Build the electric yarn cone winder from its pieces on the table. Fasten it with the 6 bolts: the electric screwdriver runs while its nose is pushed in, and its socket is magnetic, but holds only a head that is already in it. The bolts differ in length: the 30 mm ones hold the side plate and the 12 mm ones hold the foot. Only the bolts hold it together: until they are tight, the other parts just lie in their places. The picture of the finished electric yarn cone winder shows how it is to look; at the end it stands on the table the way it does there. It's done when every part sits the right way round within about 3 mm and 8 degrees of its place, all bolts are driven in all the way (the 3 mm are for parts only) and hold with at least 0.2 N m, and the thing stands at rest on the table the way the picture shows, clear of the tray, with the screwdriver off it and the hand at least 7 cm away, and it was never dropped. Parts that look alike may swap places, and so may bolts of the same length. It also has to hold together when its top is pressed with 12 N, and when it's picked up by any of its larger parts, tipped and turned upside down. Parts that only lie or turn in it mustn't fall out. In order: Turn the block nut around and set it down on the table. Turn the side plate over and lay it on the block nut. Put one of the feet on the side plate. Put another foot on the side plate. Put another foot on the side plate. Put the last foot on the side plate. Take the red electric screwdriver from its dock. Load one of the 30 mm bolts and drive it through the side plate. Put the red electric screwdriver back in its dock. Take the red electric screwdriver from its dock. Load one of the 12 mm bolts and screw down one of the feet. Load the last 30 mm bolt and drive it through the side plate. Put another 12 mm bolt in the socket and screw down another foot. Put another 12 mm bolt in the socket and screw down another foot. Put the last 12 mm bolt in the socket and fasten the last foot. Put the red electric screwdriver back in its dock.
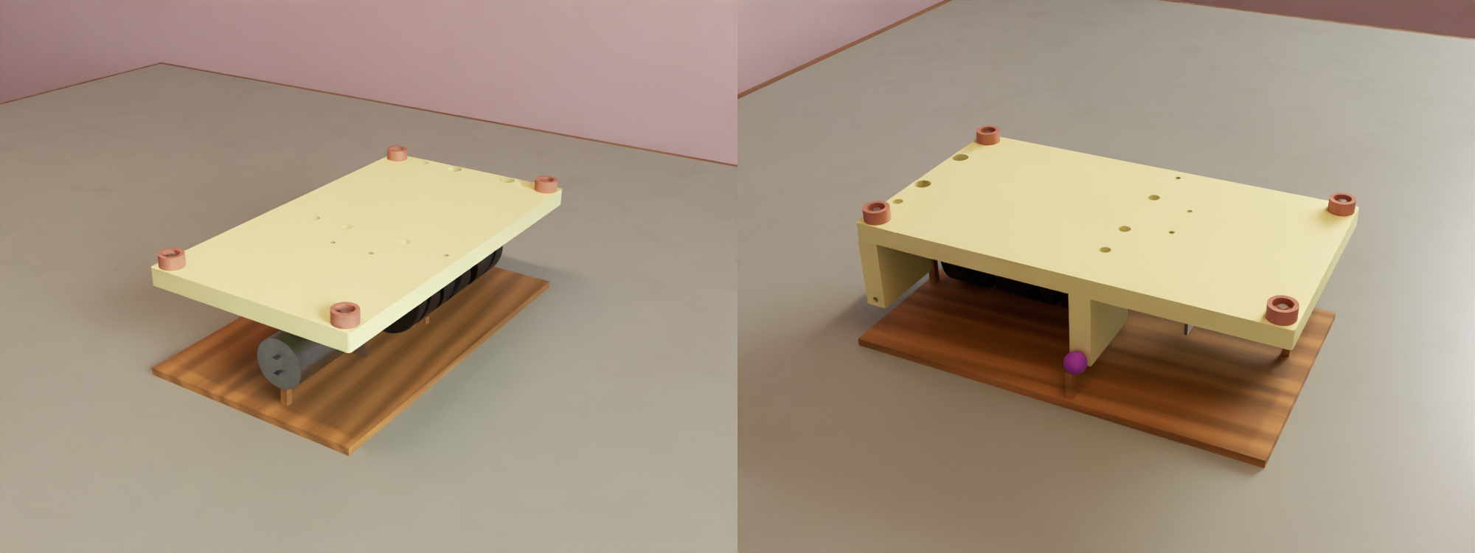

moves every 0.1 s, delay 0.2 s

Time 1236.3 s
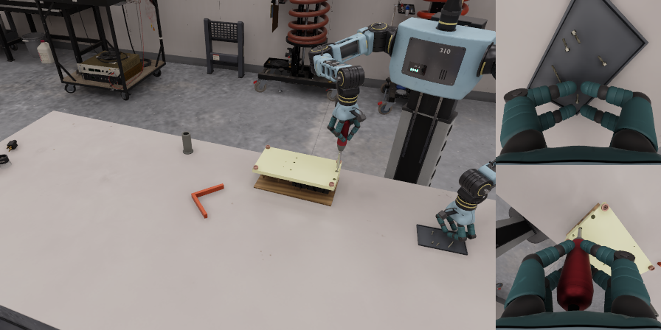C536 R582670525505600503409506458006t518488628i519510627m481510628r481489628e572628599 L668730464497600499469500595004t519510609i519490609m481490609r481510609e736646492

Ri502484492m502486493r502516492
Ri502484492m502486493r502516492
Ri502484492m502486493r502516492
Ri502484492m502486493r502516492
Ri502484492m502486493r502516492
Ri502484492m502486493r502516492
Ri502484492m502486493r502516492
Ri502484492m502486493r502516492
Ri502484492m502486493r502516492
Ri502484492m502486493r502516492
Ri502484492m502486493r502516492
Ri502484492m502486493r502516492
Ri502484492m502486493r502516492
Ri501484492m502486493r502516492
Ri501484492m502486493r502516492
Ri501484492m502486493r501516492
Ri501484492m502486493r501516492
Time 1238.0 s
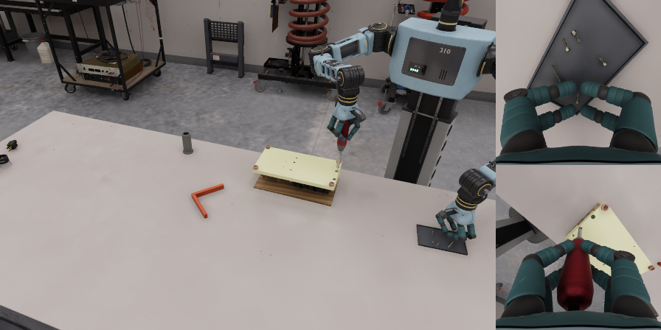C536 R582670525505600503409506458006t518488628i519510627m481510628r481489628e572628599 L668730464497600499469500595004t519510609i519490609m481490609r481510609e736646492

Ri501484492m501486493r501516492
Ri501484492m501486493r501516492
Ri501484492m501486493r501516492
Ri501484492m501486493r501516492
Ri501484492m501486493r501516492
Ri501484492m501486493r501516492
Rt500508497i501484492m501486493r501516492
Ri501484492m501486493r501516492
Ri501484492m501486493r501516492
Ri501484492m501486493r501516492
Ri501484492m501486493r501516492
Ri501484492m501486493r501516492
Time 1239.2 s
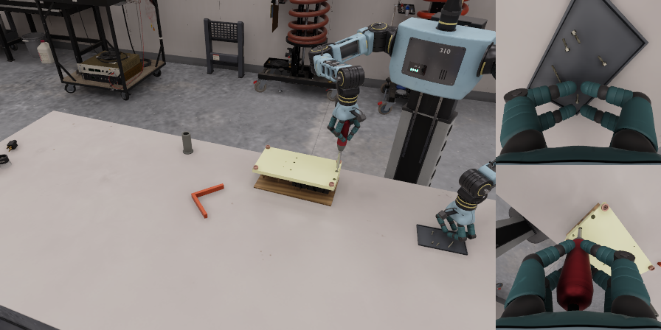C536 R582670525505600503409506458006t519488628i519510628m481510628r481489628e572628599 L668730464497600499469500595004t519510609i519490609m481490609r481510609e736646492

Ri501484492m501486493r501516492
Ri501484492m502486493r501516492
Ri501484492m502486493r502516492
Ri502484492m502486493r502516492
Ri502484492m502486493r502516492
Ri502484492m502486493r502516492
Ri502484492m502486493r502516492
Ri502484492m502486493r502516492
Ri502484492m502486493r502516492
Ri502484492m502486493r502516492
Ri502484492m502486493r502516492
Ri502484492m502486493r502516492
Rt499508497i502484492m502486493r502516492
Ri502484492m502486493r502516492
Ri502484492m502486493r502516492
Ri502484491m502486493r502516491
